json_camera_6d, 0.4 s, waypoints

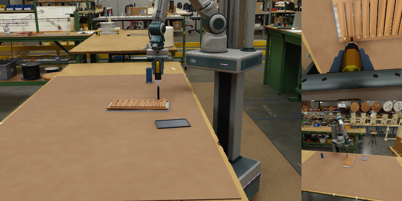R 38 -149 1826, 2 96 28, -100 0 8, 33. Base. Camera 547, -2 -96 -28
{"arm": {"position": [0.038, -0.149, 1.826], "rotation": [-0.081, 0.279, -0.957, -0.996, -0.002, 0.084], "gripper": 0.033}, "base": [0.000, 0.000, 0.000]}

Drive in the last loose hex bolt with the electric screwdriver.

{"arm": {"position": [0.038, -0.155, 1.825], "rotation": [-0.085, 0.284, -0.955, -0.996, -0.005, 0.087], "gripper": 0.023}, "base": [0.000, 0.000, 0.000]}
